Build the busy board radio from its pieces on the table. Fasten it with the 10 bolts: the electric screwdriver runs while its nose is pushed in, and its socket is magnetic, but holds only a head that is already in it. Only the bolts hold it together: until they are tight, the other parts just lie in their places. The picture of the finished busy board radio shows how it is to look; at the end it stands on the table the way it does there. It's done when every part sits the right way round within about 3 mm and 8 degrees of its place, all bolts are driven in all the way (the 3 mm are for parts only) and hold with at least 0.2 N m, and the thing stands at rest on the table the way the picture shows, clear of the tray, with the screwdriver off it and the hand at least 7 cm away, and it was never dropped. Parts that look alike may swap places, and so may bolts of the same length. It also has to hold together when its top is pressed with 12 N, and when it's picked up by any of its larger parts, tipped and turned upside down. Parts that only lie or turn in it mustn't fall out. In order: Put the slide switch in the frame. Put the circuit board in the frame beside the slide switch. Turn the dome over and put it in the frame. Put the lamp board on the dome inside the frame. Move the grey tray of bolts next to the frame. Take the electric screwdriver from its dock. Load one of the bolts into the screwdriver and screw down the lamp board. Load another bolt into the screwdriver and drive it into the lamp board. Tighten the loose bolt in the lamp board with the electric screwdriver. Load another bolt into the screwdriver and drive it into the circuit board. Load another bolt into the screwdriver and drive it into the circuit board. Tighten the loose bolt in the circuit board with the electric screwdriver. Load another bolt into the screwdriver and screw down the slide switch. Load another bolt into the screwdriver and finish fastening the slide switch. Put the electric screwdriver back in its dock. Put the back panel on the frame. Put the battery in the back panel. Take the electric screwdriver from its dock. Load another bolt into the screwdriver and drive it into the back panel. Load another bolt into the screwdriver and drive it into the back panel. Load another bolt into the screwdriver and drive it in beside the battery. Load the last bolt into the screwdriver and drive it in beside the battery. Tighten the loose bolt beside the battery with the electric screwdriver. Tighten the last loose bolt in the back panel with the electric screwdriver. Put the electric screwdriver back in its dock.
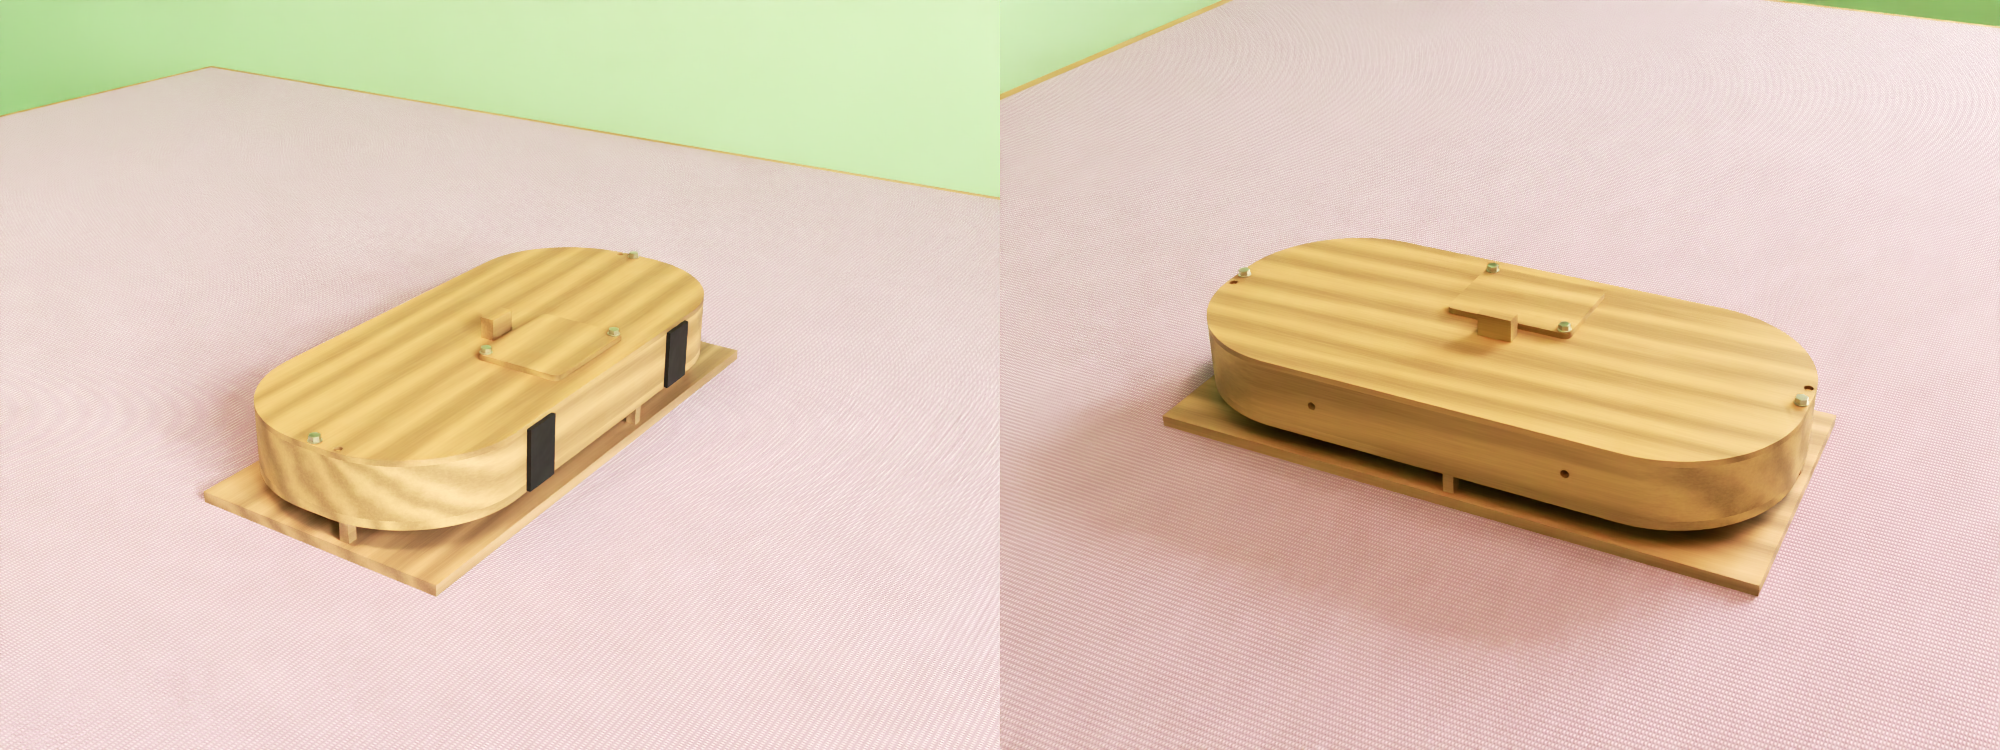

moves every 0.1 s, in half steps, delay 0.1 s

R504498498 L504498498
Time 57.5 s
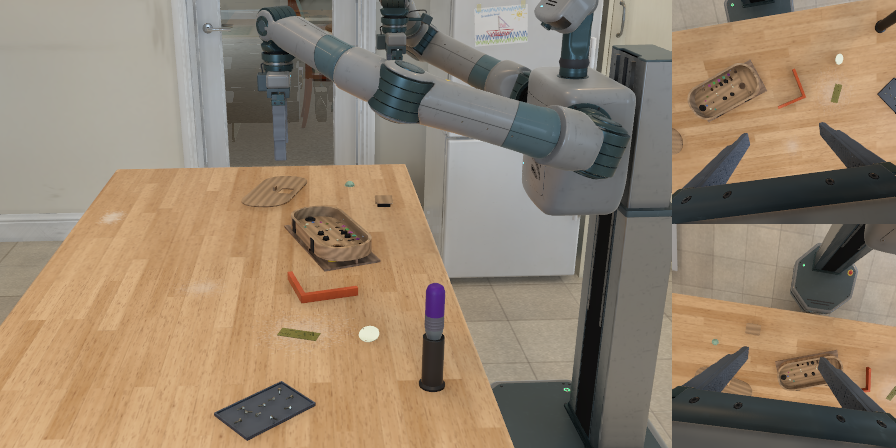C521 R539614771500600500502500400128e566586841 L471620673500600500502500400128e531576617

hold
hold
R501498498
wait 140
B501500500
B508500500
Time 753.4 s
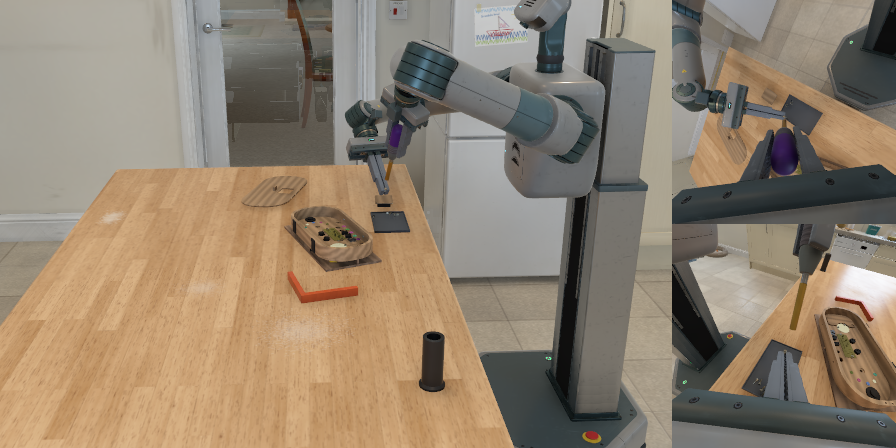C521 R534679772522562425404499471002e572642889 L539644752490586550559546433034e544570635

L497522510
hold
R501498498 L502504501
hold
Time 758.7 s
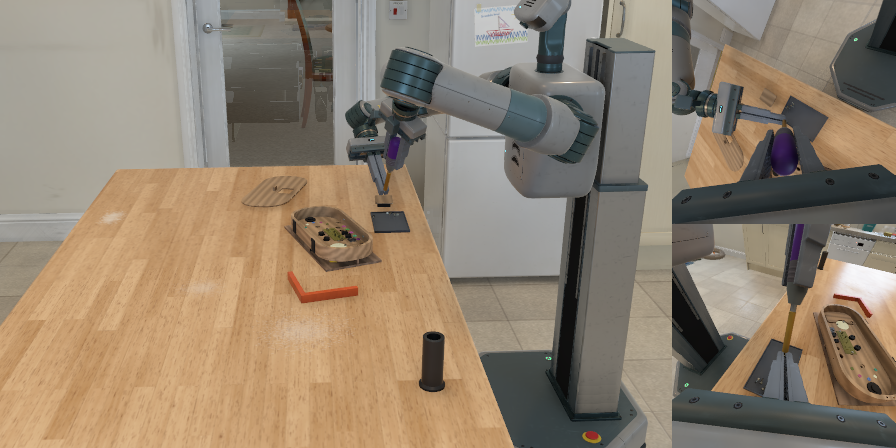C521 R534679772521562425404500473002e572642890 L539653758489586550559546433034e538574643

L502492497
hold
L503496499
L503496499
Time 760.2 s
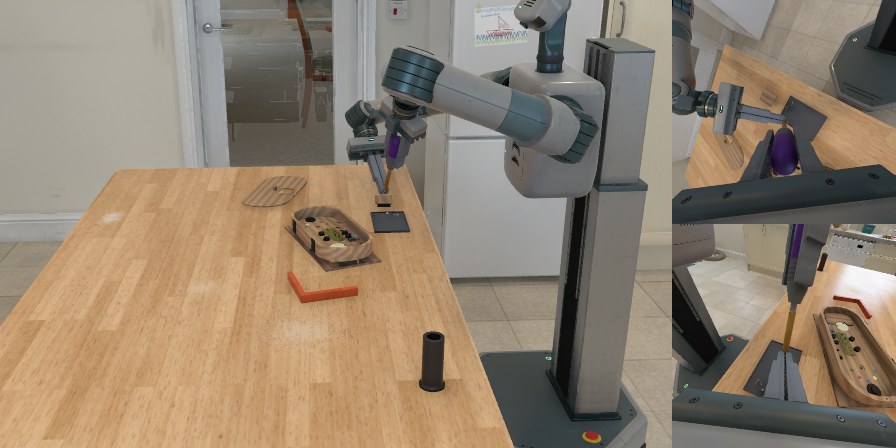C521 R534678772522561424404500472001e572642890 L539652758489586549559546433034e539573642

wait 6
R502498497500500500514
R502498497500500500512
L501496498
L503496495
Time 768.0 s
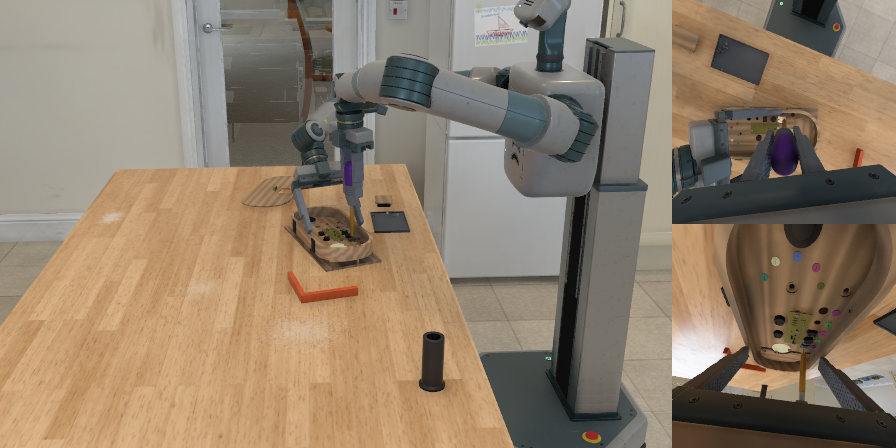C521 R500685722525570434593500536128e526621838 L511663722503600502552500414034e537577642

hold
hold
hold
hold
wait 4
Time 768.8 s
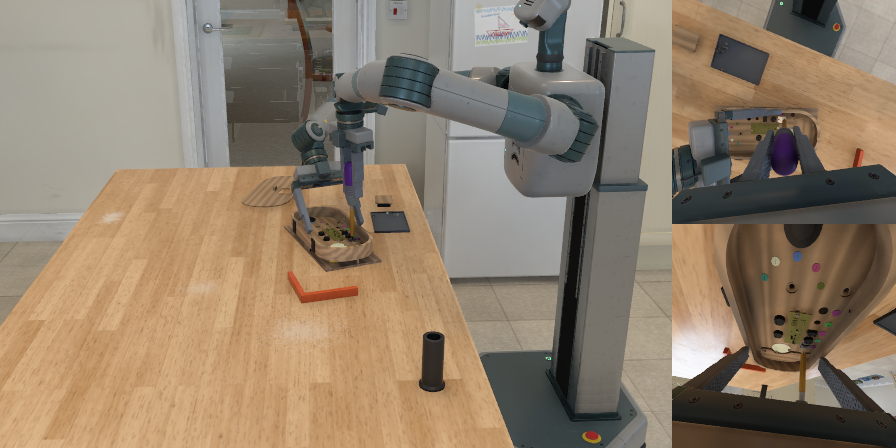C521 R500685722525570434593500536128e526621838 L511663722503600502552500414034e537577642

hold
hold
hold
hold
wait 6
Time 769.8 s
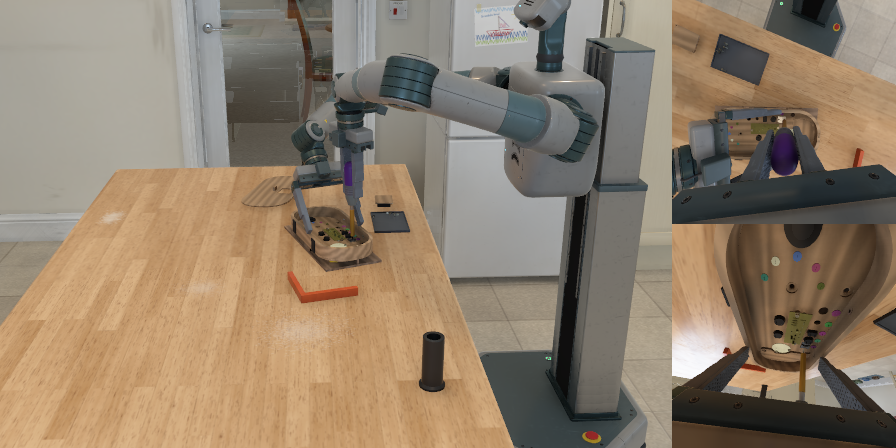C521 R500685722525570434593500536128e526621838 L511663722503600502552500414034e537577642

hold
hold
hold
hold
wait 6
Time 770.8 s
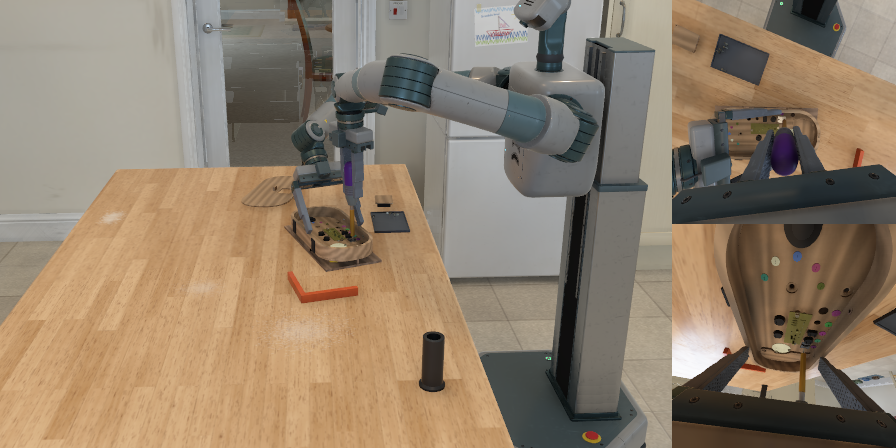C521 R500685722525570434593500536128e526621838 L511663722503600502552500414034e537577642

hold
hold
hold
hold
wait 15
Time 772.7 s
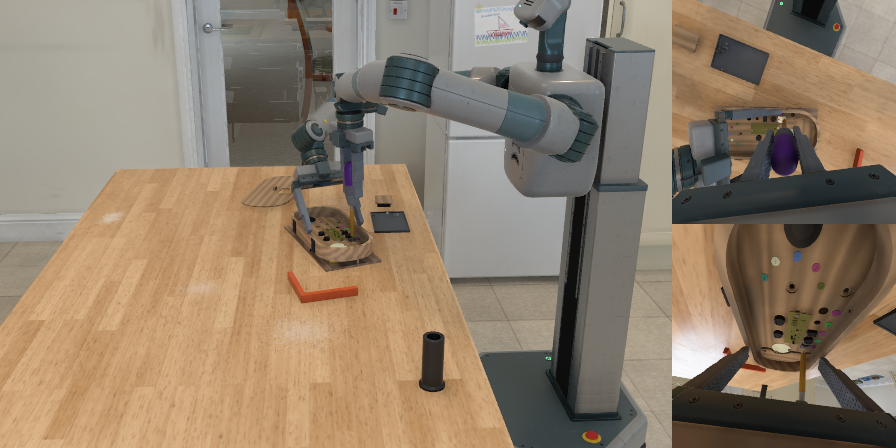C521 R500685722525570434593500536128e526621838 L511663722503600502552500414034e537577642

hold
L504498500
L505500499
L505502499
L503502499
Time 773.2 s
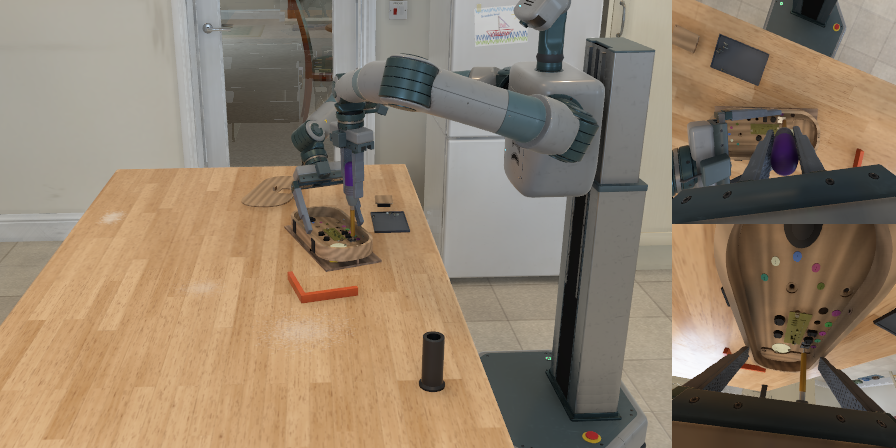C521 R500685722525570434593500536128e526621838 L511663722503600502552500414034e537577642

L503504499
hold
L500502500
L498500499
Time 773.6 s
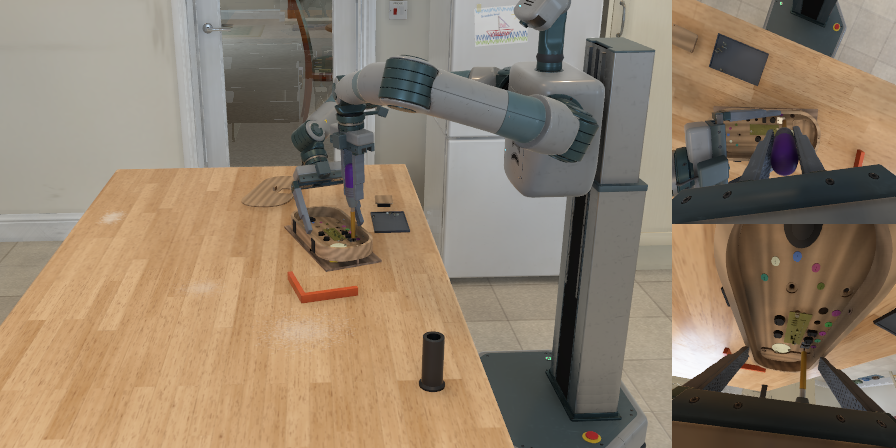C521 R500685722525570434593500536128e526621838 L512664722503600502552500414034e537577642

L499498497
hold
L505496499
hold
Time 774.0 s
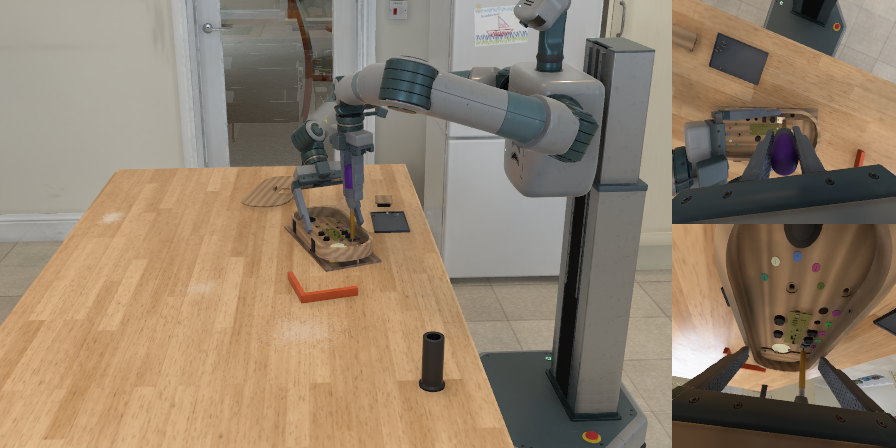C521 R500685722525570433593500536128e526621838 L511665722504600503552500415034e537578642

L506498501
L503498502
L502498504
hold
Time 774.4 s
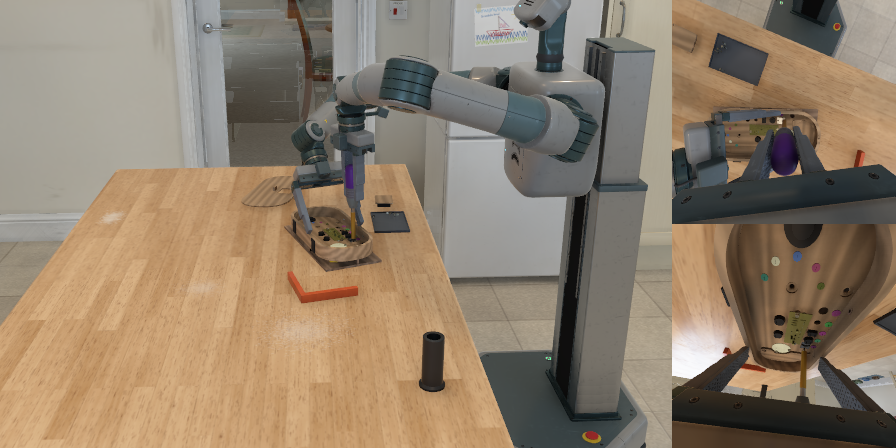C521 R500685722525570434593500536128e526621838 L512665722503600503552500414034e537578642

L499496502
hold
hold
L501496498
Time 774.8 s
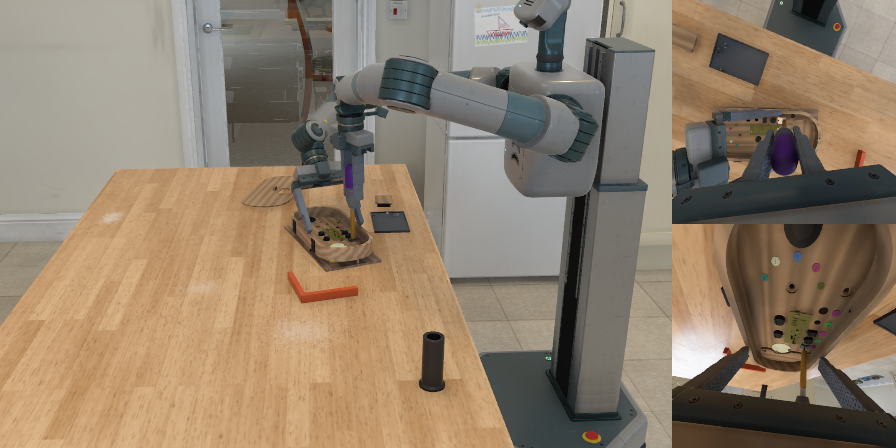C521 R500685722525570434593500536128e526621838 L511665722503600502552500414034e537578642

L502496497
hold
L504498498
L504498500
hold
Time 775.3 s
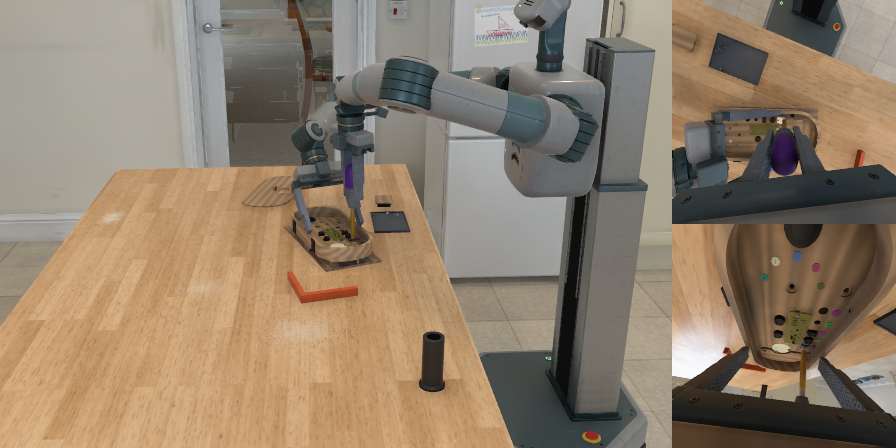C521 R500685722525570434593500536128e526621838 L511665722503600503552500414034e537578642

hold
L502498501
L502500501
L501504498
L501506498
